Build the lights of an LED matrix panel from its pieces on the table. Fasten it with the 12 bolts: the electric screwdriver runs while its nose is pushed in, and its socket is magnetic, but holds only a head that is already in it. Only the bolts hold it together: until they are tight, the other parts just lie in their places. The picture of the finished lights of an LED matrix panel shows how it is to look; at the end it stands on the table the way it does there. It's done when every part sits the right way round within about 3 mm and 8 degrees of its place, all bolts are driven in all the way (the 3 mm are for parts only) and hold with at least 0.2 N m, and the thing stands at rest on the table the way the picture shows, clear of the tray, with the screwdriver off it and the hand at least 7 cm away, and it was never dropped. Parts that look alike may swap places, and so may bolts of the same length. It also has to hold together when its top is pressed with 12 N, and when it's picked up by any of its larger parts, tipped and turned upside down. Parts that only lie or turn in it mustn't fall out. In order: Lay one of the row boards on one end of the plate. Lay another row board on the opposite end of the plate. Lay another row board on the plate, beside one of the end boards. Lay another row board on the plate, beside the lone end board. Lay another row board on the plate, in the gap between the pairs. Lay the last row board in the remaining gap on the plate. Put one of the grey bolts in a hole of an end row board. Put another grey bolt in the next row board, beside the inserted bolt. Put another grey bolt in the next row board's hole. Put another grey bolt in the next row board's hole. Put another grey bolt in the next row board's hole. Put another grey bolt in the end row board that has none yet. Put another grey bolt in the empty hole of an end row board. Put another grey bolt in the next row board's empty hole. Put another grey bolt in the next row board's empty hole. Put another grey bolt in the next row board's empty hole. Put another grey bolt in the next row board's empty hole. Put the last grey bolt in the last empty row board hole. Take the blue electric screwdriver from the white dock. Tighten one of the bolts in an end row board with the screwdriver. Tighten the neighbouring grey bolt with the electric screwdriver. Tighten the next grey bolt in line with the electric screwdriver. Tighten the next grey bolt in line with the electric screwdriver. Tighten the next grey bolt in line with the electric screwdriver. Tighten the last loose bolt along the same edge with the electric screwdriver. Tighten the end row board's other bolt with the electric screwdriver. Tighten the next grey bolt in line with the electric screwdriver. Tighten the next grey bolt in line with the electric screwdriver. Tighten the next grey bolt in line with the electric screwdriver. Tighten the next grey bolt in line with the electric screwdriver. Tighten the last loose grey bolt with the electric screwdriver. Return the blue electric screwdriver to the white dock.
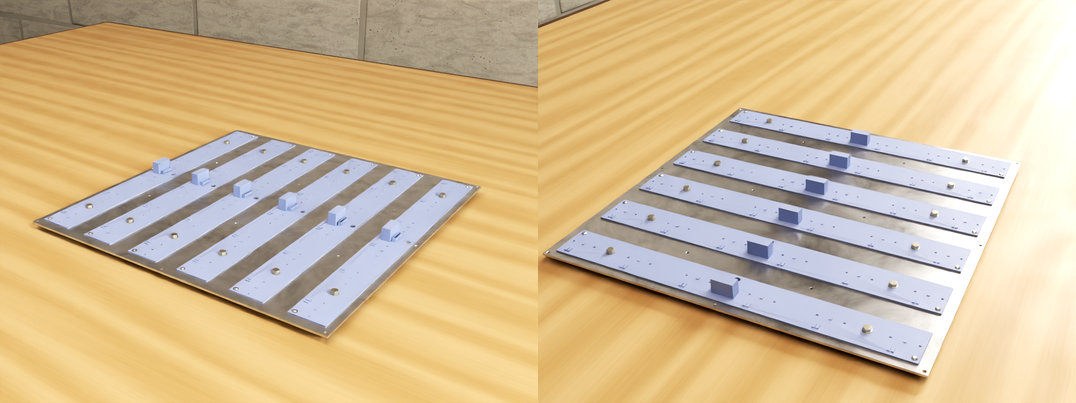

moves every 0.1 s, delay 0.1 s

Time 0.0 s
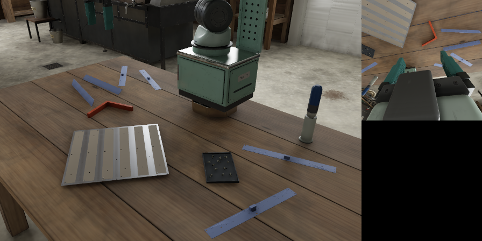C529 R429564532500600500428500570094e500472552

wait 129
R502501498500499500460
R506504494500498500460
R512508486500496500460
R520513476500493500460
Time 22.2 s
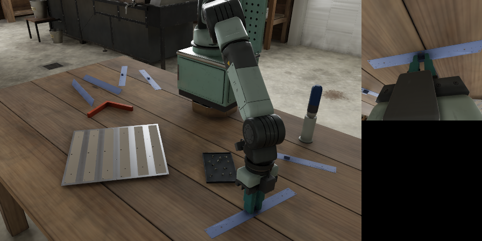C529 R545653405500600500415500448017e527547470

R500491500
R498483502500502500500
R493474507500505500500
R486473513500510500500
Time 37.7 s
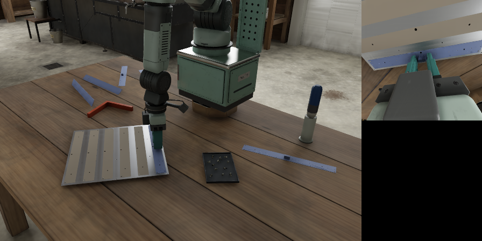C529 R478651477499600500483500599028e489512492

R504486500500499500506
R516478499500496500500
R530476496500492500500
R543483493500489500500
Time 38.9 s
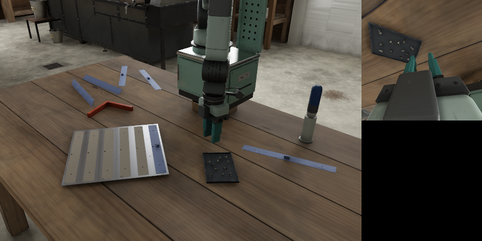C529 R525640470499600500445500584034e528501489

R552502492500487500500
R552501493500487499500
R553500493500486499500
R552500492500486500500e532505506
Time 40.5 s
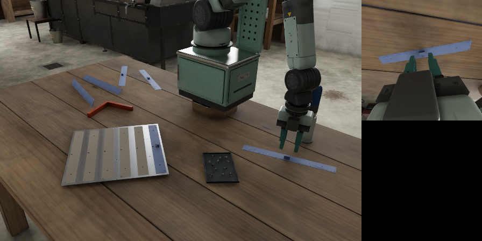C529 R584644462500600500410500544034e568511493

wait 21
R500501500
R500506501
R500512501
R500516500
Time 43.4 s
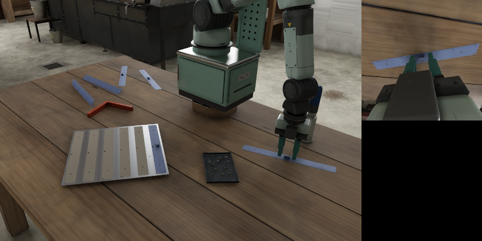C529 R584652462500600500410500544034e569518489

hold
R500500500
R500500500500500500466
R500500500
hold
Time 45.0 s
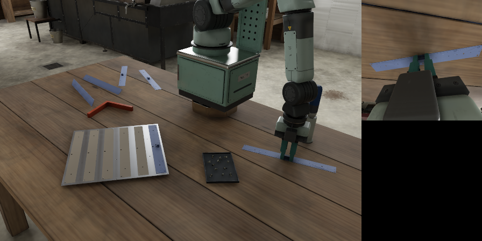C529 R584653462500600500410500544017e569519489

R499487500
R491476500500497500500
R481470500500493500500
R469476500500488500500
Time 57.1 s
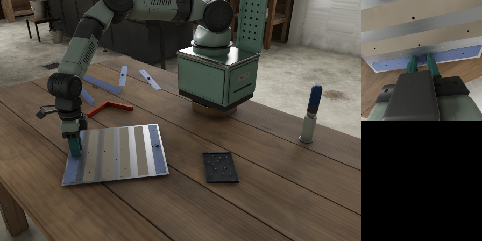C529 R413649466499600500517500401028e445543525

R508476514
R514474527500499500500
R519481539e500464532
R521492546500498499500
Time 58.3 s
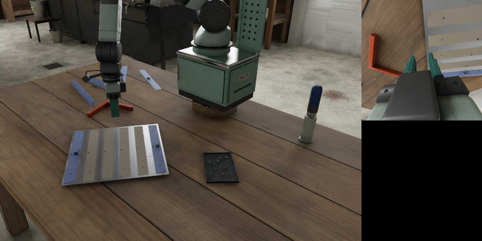C529 R440640519499600499524499403034e452508554

R519500550501498500500e509485516
R518499550500498499500
R517499551500498499500
R516499551
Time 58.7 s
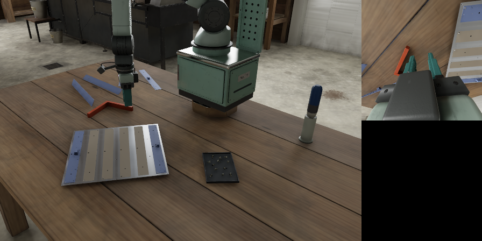C529 R448639541500600499527499404034e456502561

R513499552500498500500
R512500553
R510500553501498500500
R509500553501498500500
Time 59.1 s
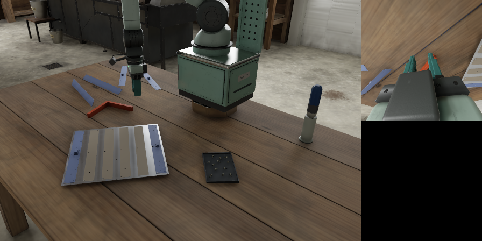C529 R453639561500600499529499404034e458500572

R508500555500498500500
R506501555500498500500
R504501555501498500500
R502500555501498500500
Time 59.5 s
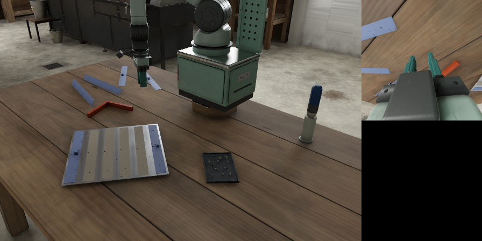C529 R456639585500600499532500405034e463499588

R500500555500498500500
R500500555
R500500556500499500500
R500500556501498500500
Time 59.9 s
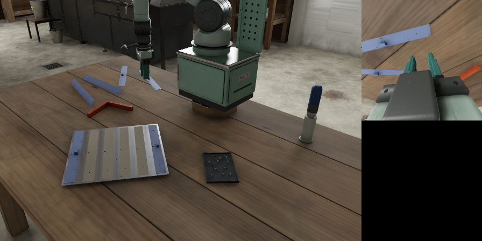C529 R456639609500600499534499406034e465500593

R501501553501498500500
R501502547500498500500
R501504540
R501506532
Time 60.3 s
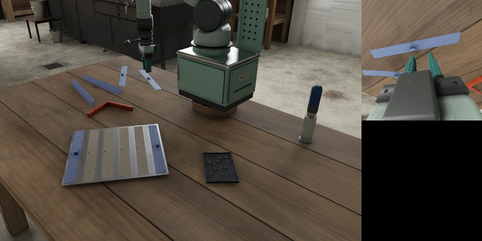C529 R457640633500600499537499407034e464507602

R501509516
R501509505
hold
hold
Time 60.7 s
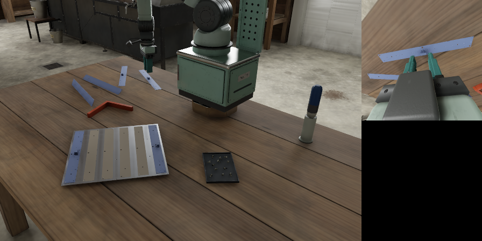C529 R457643637500600499537500407034e464510605

hold
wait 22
R499502500
R499507498500499500500
R499513496
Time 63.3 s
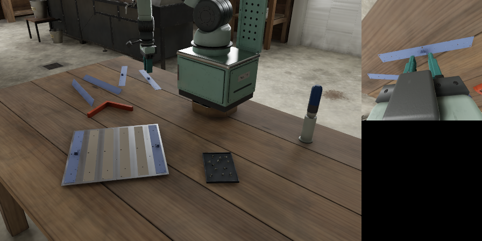C529 R457643637500600500537500407034e464510605

R499517496
R500518498
R500515499
R500510500
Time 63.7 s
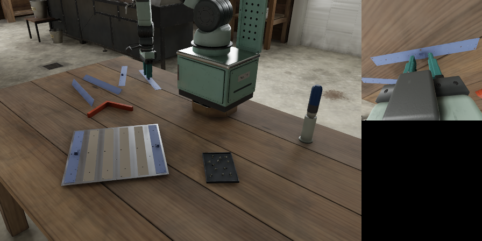C529 R457650636500600499538500407034e463515608

R500505500
hold
hold
R500500500500500500466
hold
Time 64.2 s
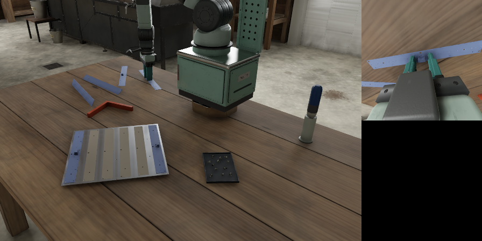C529 R457653636500600500538500407034e463517610

hold
hold
hold
hold
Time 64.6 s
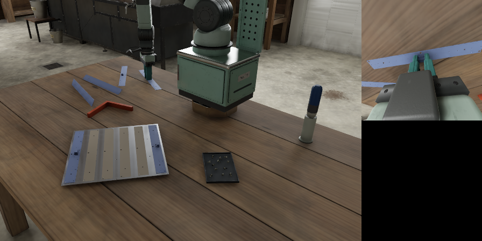C529 R457653636500600500538500407017e463517610

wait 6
R500499500
R500493500
R500485499500501500500
R499476492500505500500
R498471483500510500500
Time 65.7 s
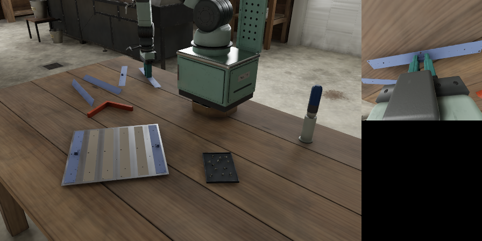C529 R457649635500600500536500407017e463515608

R497477475500514500500
R496488470500517499500
R495495468500519499500
R495498468500519500500
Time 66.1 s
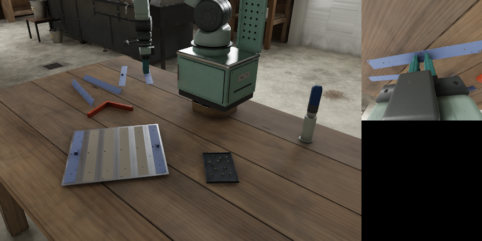C529 R455640622500600500511500401017e461505593

R496500468500519500500
R496500467500519500500
R496500468500519500500
R496500469500519500500e497496484
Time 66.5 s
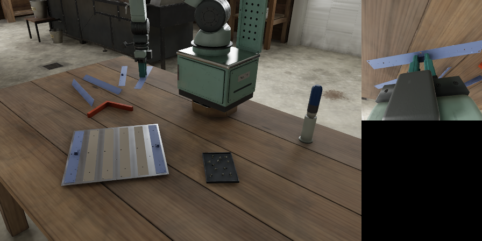C529 R453640610500600500485500401017e460504587

R496500468500519500500
R496499468499518500500
R495499467499519500500
R496500468500519500500
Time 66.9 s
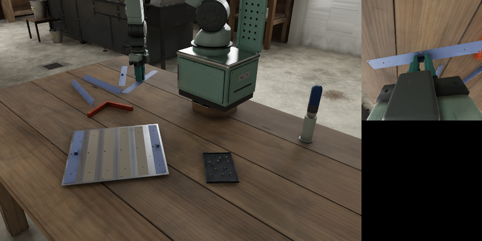C529 R451640594500600500454500411017e458502576

R497501468500519500500
R498500468500519500500
R498500467500519500500
R498501468500519500500
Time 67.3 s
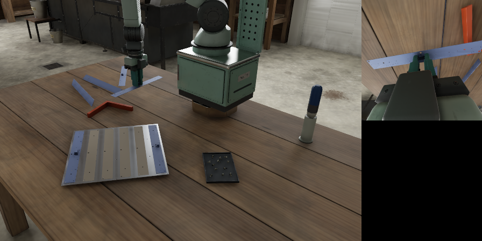C529 R450640580500600500430500428017e457501567

R499501470500519500500
R500500469500519500500e501498490
R500499468500519500500
R500500469499519500500
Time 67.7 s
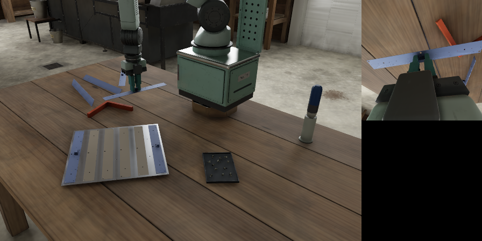C529 R449640568500600500414500448017e457500562

R500500468499519500500
R501500468500519500500
R502500468500519500500
R504500469500519500500
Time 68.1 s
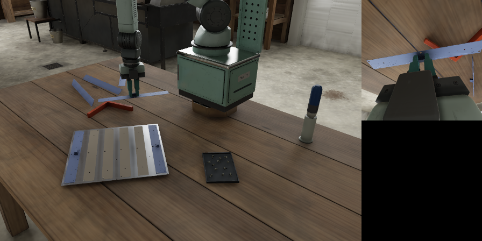C529 R449640554500600500403500475017e458500554

R504501469500519500500
R504501468500518500500
R504501467499518500500
R505500467499519500500
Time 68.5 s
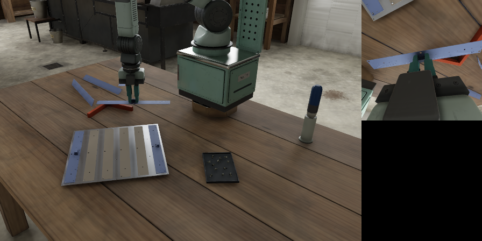C529 R451640538500600500400500507017e460500540

R505500468500519500500
R505500469500519500500
R506500468500519500500
R507500469500519500500
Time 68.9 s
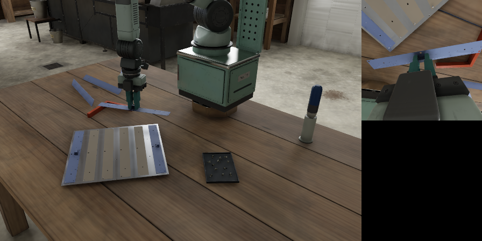C529 R454640524500600500407500536017e464501531

R508500470500519500500
R508500469500519500500
R508500469500519500500
R507499469499519500500
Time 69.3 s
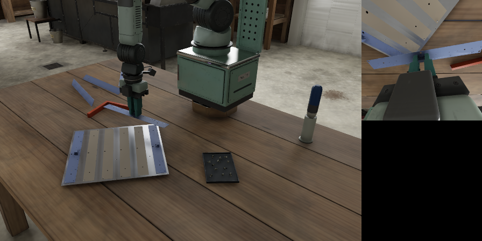C529 R457640511500600500421500561017e468501521

R508500469499519500500
R509500469500519499500
R508500469500519500500
R507500469500518500500
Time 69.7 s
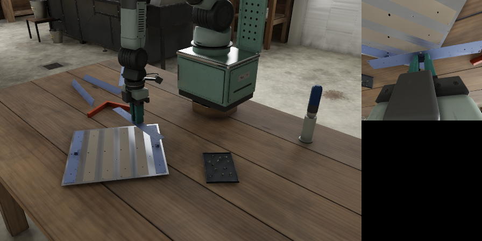C529 R460640497500600500442500582017e474502513

R507500468500519500500
R508500469500519500500
R509502470500519500500
R508505473499517500500
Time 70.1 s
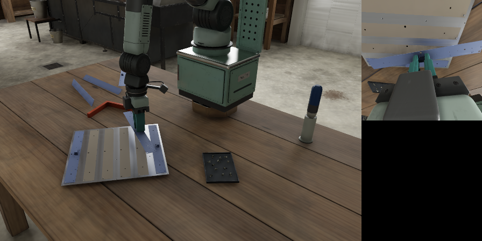C529 R464641483500600500468500595017e480505504

R506510477499514500500
R503515483500510500500
R501515491500505500500
R500512497
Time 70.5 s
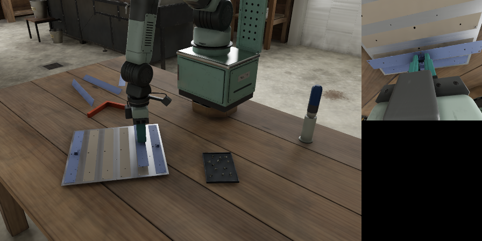C529 R465646476500600500483500599017e482510498

hold
R500502500
hold
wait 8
R500502499
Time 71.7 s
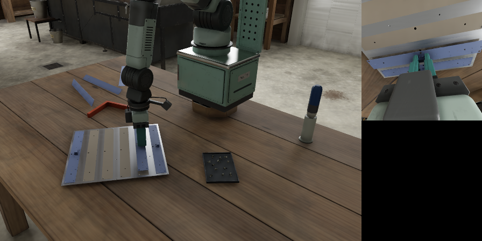C529 R465648476500600499483501599017e482512497

R500505498
R500506499
R500504499
R500504499
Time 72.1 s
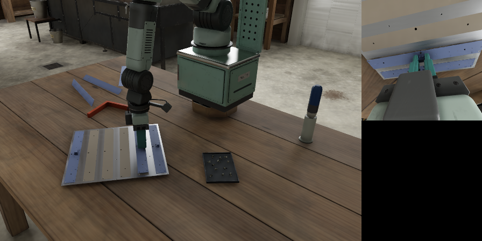C529 R465650475500600500483501599017e481513496

R500504500
R500502500
hold
hold
R500500500
